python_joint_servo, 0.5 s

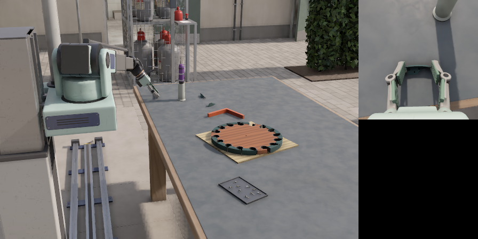R joints -73 76 220 220 -38 -73 91, 440 812 21, 59 -8 -80, -13 -99 0, 56. Torso joints 695. Base. Camera 83 -1375 728, 21 91 -37, 97 -22 -1
arm.servo_j([-1.275, 1.321, 0.220, 0.220, -0.658, -1.273, 1.591])
arm.gripper.move(0.056)
torso.move(0.695)
base.move(0.000, 0.000, 0.000)

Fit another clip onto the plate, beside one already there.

arm.servo_j([-1.269, 1.345, 0.214, 0.214, -0.655, -1.298, 1.532])
arm.gripper.move(0.052)
